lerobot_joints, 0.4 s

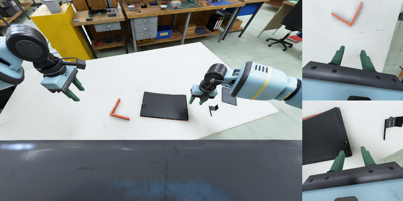R joints 99 51 -95 104 -100 77 60, 471 -261 871, 0 1 -100, -10 -99 -1, 47. L joints 102 64 -75 119 91 -99 -36, 419 312 1022, 0 -1 -100, -100 -1 0, 46. Torso joints 459. Base. Head 0 56. Camera 151 1 1363, 56 0 -83, 0 -100 0
{"right_j1.pos": 98.7, "right_j2.pos": 50.9, "right_j3.pos": -95.5, "right_j4.pos": 103.8, "right_j5.pos": -100.0, "right_j6.pos": 77.3, "right_j7.pos": 60.1, "right_grip.pos": 43, "left_j1.pos": 102.2, "left_j2.pos": 64.4, "left_j3.pos": -74.8, "left_j4.pos": 118.7, "left_j5.pos": 91.0, "left_j6.pos": -98.5, "left_j7.pos": -35.6, "left_grip.pos": 42, "t1.pos": 458.9, "forward.pos": 0.0, "left.pos": 0.0, "turn_left.pos": 0.0, "pan.pos": -0.1, "tilt.pos": 56.0}

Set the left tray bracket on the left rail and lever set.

{"right_j1.pos": 98.7, "right_j2.pos": 51.0, "right_j3.pos": -95.4, "right_j4.pos": 103.9, "right_j5.pos": -99.9, "right_j6.pos": 77.3, "right_j7.pos": 60.1, "right_grip.pos": 43, "left_j1.pos": 102.3, "left_j2.pos": 64.4, "left_j3.pos": -74.8, "left_j4.pos": 118.8, "left_j5.pos": 91.0, "left_j6.pos": -98.6, "left_j7.pos": -35.5, "left_grip.pos": 42, "t1.pos": 458.9, "forward.pos": 11.7, "left.pos": -46.2, "turn_left.pos": 0.1, "pan.pos": -0.1, "tilt.pos": 56.0}
